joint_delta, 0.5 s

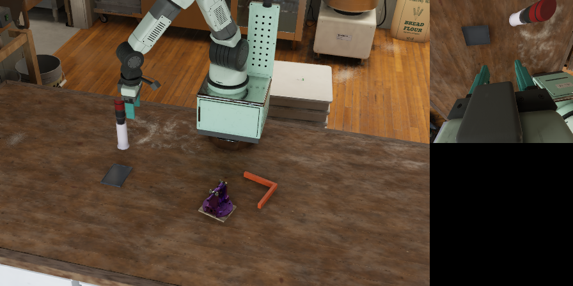R joints 16 25 -29 119 6 42 37, 282 -306 255, -13 -7 -99, -99 -9 13, 57. Camera 1693 292 1228, -79 -17 -59, -23 97 3

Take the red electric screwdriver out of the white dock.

R739504549502582458213500
